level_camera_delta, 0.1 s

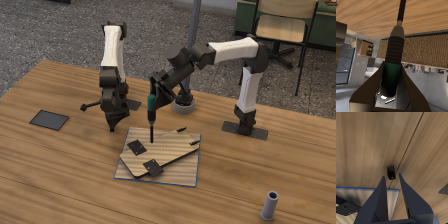R -232 1114 1238, 18 98 3, -18 0 98, 27. L -44 863 1059, -77 52 -36, 43 0 -90, 30. Camera 1150, 1 64 77, 100 -1 0

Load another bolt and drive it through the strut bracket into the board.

R500502500500500500500 L500500500500500500490
